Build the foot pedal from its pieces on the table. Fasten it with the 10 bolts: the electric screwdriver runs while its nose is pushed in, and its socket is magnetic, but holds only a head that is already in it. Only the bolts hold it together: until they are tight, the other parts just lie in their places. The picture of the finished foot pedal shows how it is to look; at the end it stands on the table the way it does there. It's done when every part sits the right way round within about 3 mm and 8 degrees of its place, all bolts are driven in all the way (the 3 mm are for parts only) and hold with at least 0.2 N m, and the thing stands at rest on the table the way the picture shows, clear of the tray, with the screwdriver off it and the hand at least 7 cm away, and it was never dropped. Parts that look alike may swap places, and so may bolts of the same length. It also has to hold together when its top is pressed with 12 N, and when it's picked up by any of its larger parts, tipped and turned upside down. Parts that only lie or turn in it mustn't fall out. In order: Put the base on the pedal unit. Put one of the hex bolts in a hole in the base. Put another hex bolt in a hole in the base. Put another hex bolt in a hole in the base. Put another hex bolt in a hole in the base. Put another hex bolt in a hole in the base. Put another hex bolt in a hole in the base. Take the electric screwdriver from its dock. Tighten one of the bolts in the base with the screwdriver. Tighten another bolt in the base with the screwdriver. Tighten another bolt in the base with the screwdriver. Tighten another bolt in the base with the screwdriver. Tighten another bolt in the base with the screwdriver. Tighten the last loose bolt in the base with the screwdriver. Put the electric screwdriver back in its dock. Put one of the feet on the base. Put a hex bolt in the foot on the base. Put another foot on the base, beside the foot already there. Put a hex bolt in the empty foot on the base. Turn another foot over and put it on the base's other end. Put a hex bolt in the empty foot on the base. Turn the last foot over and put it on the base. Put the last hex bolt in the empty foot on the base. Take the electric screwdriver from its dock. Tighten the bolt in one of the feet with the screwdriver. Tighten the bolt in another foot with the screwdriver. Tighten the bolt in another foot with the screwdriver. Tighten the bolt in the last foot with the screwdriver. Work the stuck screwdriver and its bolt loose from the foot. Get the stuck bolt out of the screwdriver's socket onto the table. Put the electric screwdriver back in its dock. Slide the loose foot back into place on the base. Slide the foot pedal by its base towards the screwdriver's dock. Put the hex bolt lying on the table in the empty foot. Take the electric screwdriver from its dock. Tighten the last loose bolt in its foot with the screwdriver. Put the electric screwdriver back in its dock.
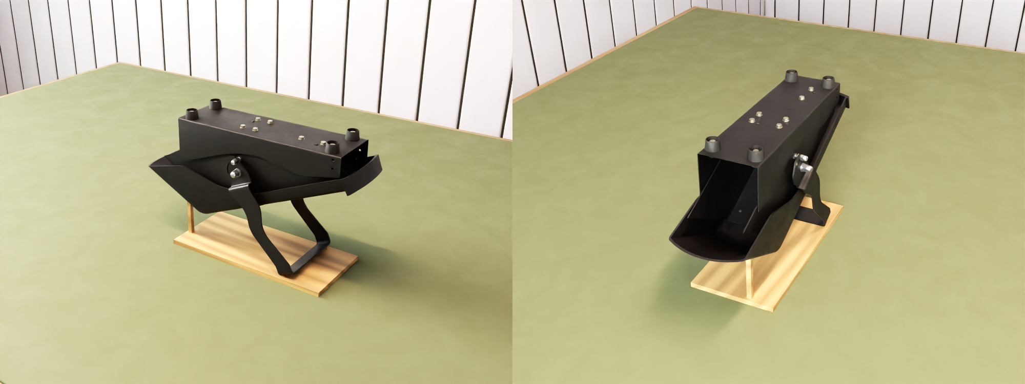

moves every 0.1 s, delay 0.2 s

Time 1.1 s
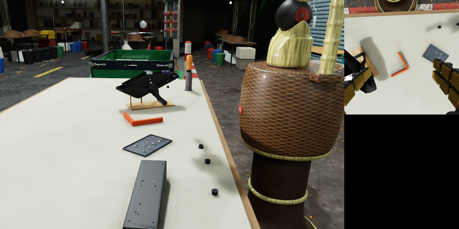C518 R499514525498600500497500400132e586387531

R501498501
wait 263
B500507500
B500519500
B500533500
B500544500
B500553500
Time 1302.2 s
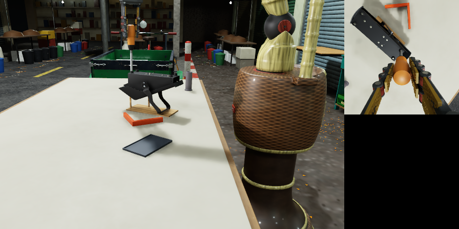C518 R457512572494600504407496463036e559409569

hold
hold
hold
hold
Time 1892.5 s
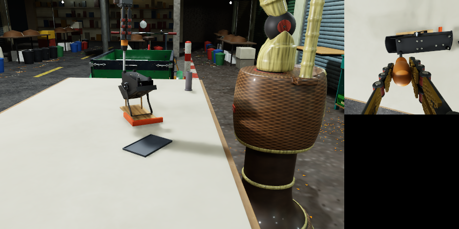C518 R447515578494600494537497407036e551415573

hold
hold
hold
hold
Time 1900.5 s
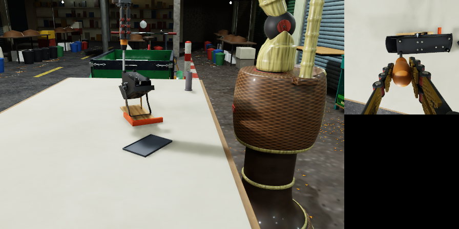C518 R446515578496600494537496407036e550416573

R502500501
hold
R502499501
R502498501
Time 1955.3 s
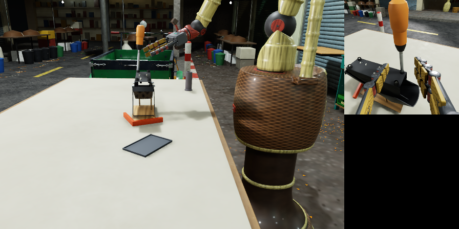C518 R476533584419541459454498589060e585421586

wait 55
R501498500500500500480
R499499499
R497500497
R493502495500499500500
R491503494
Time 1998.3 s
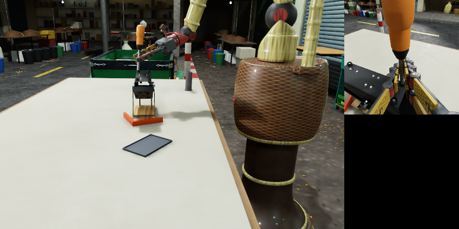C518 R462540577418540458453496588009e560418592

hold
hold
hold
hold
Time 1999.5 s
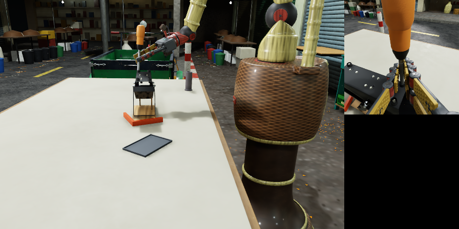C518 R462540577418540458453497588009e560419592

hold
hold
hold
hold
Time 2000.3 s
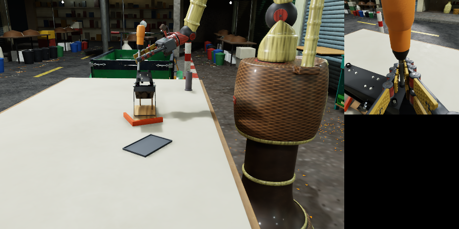C518 R462540577418540459453496588009e560418592

R501499500501495499500
R501499499501495500500
hold
hold
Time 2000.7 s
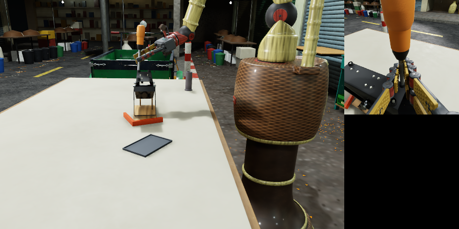C518 R462540577421540454449497586009e560419594

hold
hold
hold
hold
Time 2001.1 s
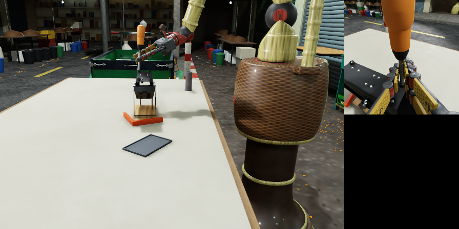C518 R463540577421539453447496585009e559419595

hold
hold
hold
hold
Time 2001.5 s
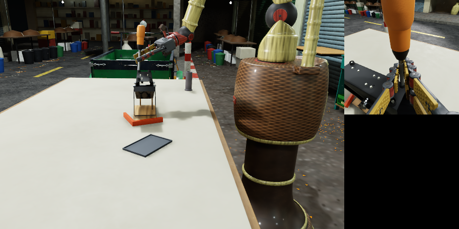C518 R462540577421539453447496585009e559420595

hold
hold
hold
hold
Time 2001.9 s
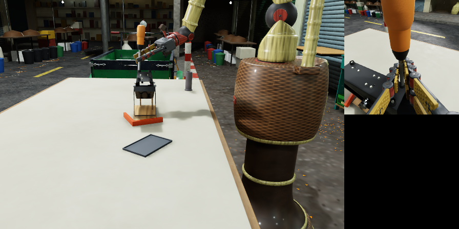C518 R463540577421540453447496585008e559419595

hold
hold
hold
hold
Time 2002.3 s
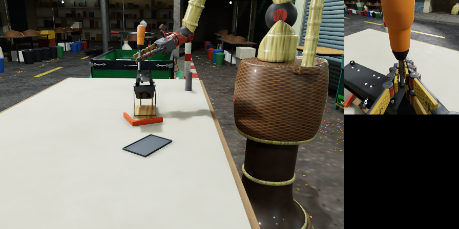C518 R463540577421539453447496585008e559420595

hold
hold
hold
R501498499501499499500
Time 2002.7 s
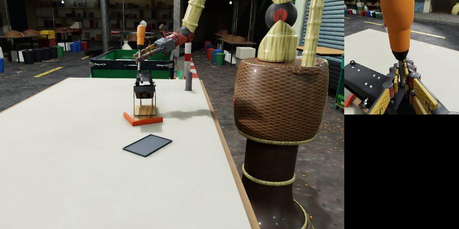C518 R463540577421539453447496585009e559420595

R500498500501498499500
R500498500501496499500
R500498500501496500500
R501499500501496500500
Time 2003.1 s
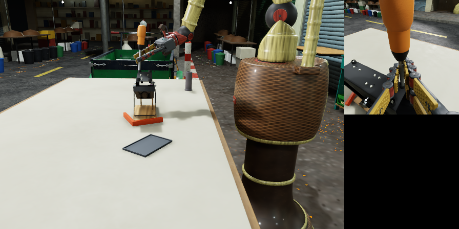C518 R463540577423540451445497584009e559419595

hold
hold
hold
R501498500500500500500
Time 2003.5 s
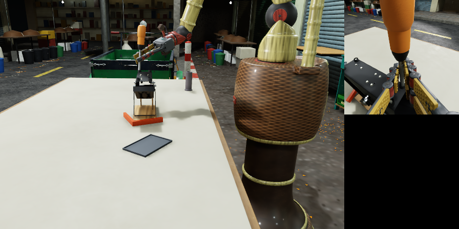C518 R463540577425540448441496581009e558420596

hold
hold
hold
hold
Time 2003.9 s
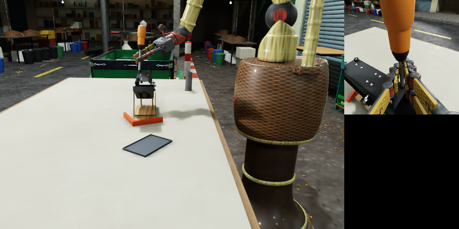C518 R463540577425540448441496581009e558420596

hold
hold
hold
hold
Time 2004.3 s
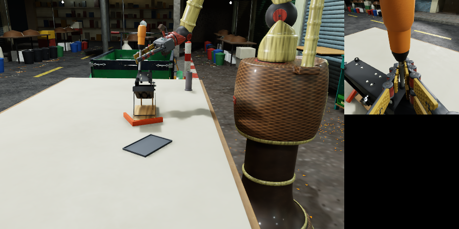C518 R463540577425540448441496581009e558420597

hold
hold
R501498500
hold
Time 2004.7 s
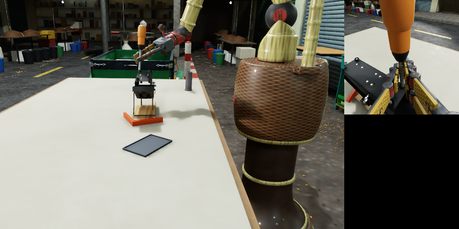C518 R463540577425540448441496581009e558420597

hold
hold
hold
hold
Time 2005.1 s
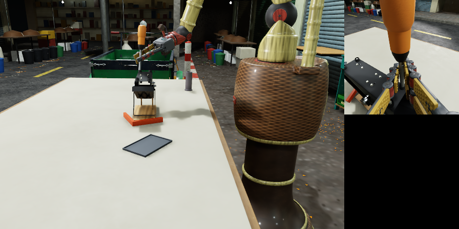C518 R463540577425540448441495581009e558420597

hold
hold
hold
R501498500500500499500
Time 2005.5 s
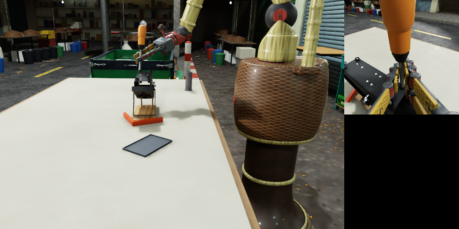C518 R463540577425540448441495581008e558420597

hold
hold
hold
hold
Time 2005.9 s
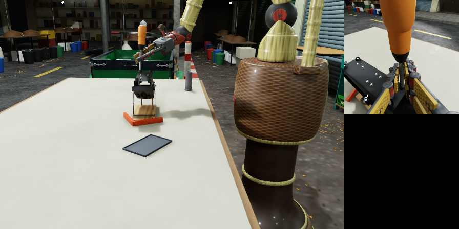C518 R463540577425540448441495581009e558420597

hold
hold
hold
hold
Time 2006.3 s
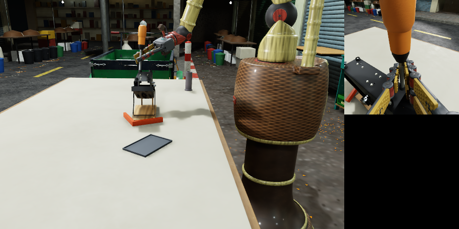C518 R463540577425540448441495581009e558420596

hold
hold
hold
hold
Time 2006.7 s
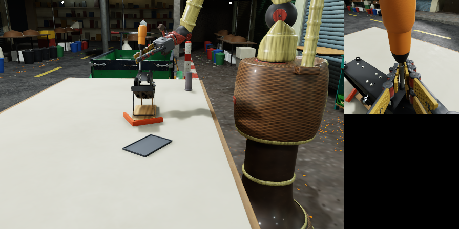C518 R463540577425540448441495581008e558420596

hold
hold
hold
hold
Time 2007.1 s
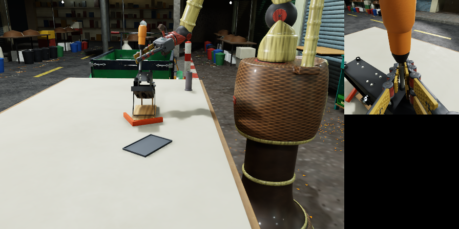C518 R463540577425540448441495581008e558420597

hold
hold
hold
hold
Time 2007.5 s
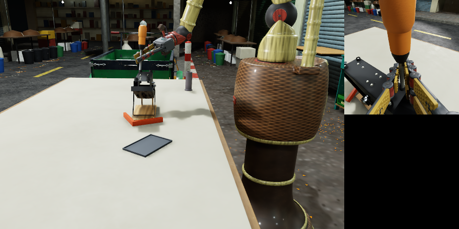C518 R463540577425540448441495581008e558420597

hold
hold
hold
hold
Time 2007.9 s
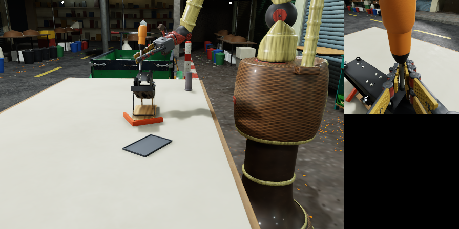C518 R463540577425540448441495581008e558420596

hold
hold
hold
hold
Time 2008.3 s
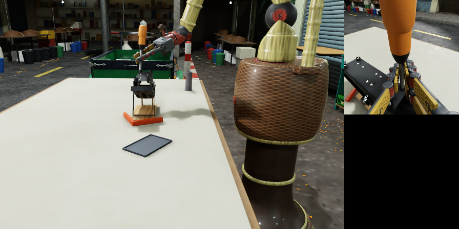C518 R463540577425540448441495581008e558420596

hold
hold
hold
hold
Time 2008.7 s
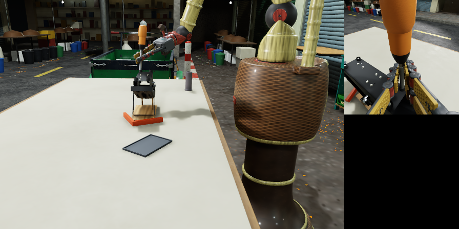C518 R463540577425540448441495581008e558420597

hold
hold
hold
hold
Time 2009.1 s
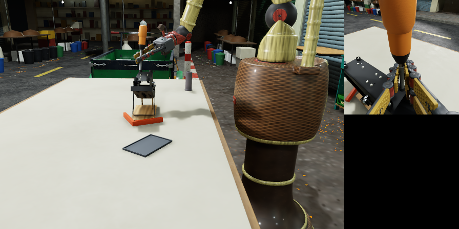C518 R463540577425540448441495581008e558420596

R502498499499500499521
hold
hold
hold
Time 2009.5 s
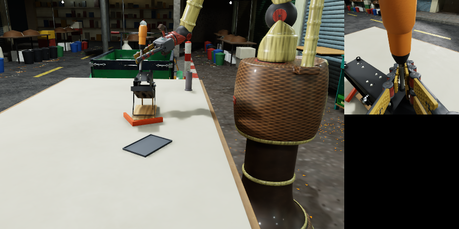C518 R463540577425540448441495581008e558420596

hold
hold
hold
hold
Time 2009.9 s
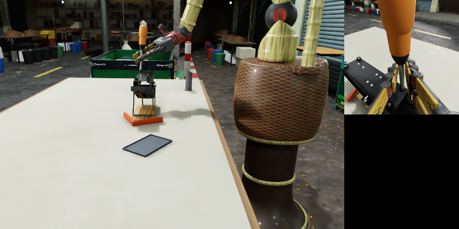C518 R463540577425540448441495581020e558420596

R501499500
hold
hold
hold
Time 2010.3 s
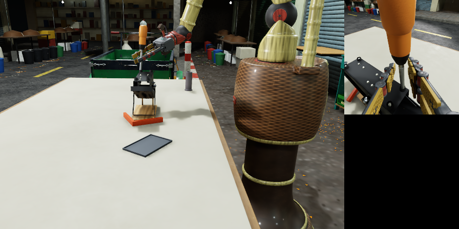C518 R463540577425541448441496581030e558420596

hold
hold
hold
hold
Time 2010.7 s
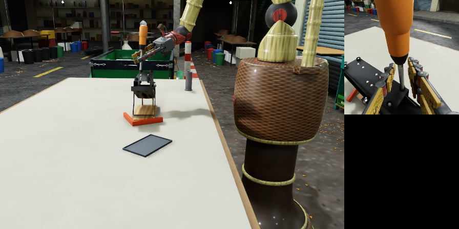C518 R463540577425541448441496581030e558420596

hold
hold
hold
hold
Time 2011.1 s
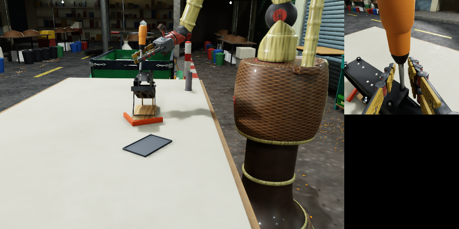C518 R463540577425541448441496581030e558420596

hold
hold
hold
hold
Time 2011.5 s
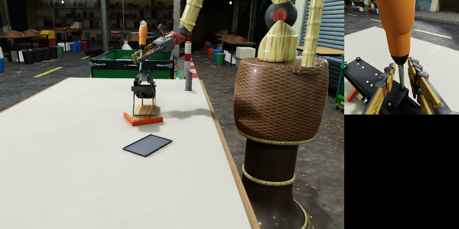C518 R463540577425541448441496581030e558420596

hold
hold
hold
hold
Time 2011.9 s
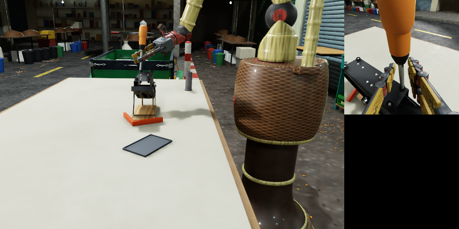C518 R463540577425541448441496581030e558420596

hold
hold
hold
hold
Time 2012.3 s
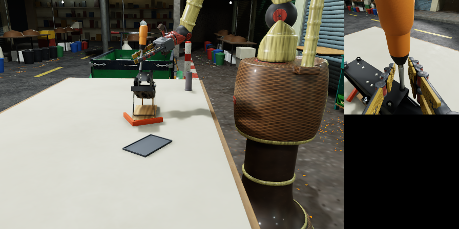C518 R463540577425541448441496581030e558420596

hold
hold
hold
hold
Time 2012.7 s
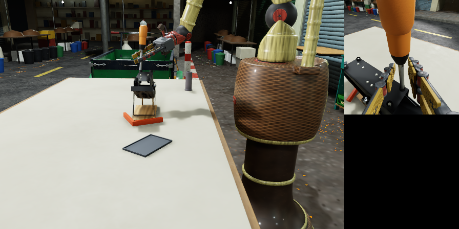C518 R463540577425541448441496581030e558420596

hold
hold
hold
hold
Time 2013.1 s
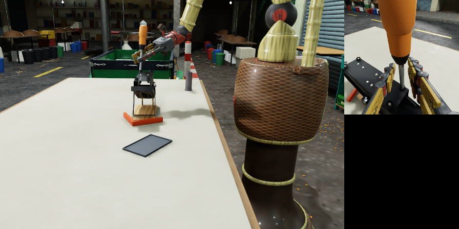C518 R463540577425541448441496581030e558420596

hold
hold
hold
hold
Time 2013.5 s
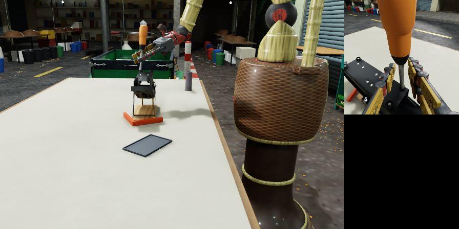C518 R463540577425541448441496581030e558420596

hold
hold
hold
hold
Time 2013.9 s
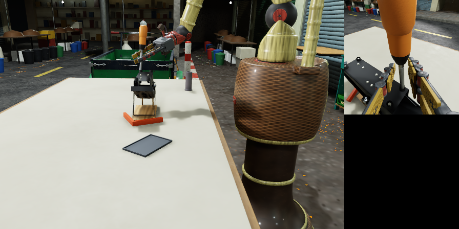C518 R463540577425541448441496581030e558420596

hold
hold
hold
hold
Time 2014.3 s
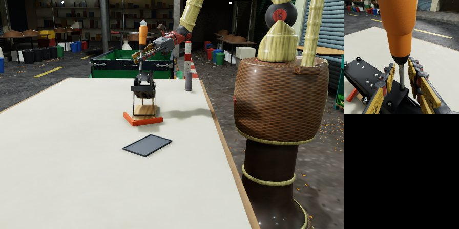C518 R463540577425541448441496581030e558420596

hold
hold
hold
hold
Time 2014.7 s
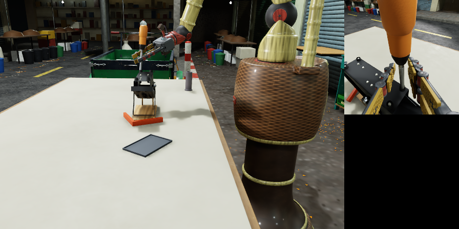C518 R463540577425541448441496581030e558420596

hold
hold
hold
hold
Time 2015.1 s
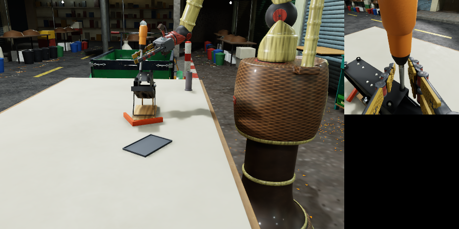C518 R463540577425541448441496581030e558420596

hold
hold
hold
hold
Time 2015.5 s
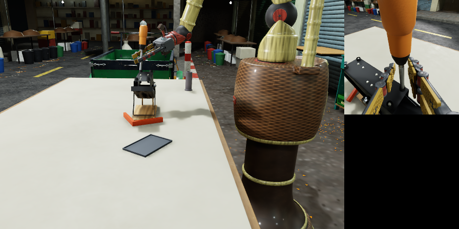C518 R463540577425541448441496581030e558420596

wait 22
R501498500500500500526
R502497501500501500500
R504496502
R506495502500502500500
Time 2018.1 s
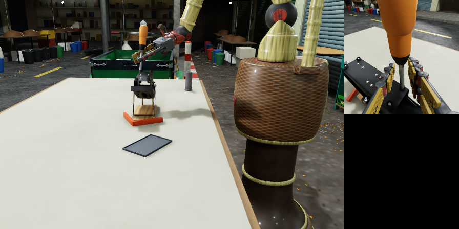C518 R463540577425541448441496581030e558420596

R508494503500503500500
R508493504500504500500
R507492504500503501500
R506490503499503501500
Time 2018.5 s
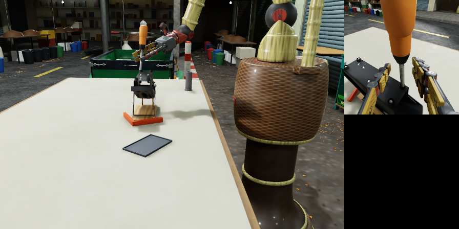C518 R465538578423541450444496583056e560418596

R505489502499503500504
R503484501500504500500
R502481500500504500500
R501479499500503500500
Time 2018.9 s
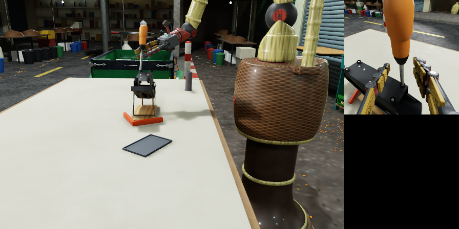C518 R467535580421540453448497585056e564416595

R502479499500503500503
R501479500500502500496
R502479500
R502479500
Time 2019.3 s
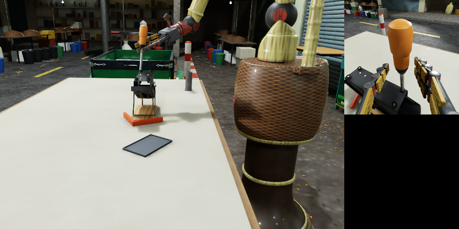C518 R467527580419540458452496588060e569410591

R502479501
R503480501
R503479500
R504480499
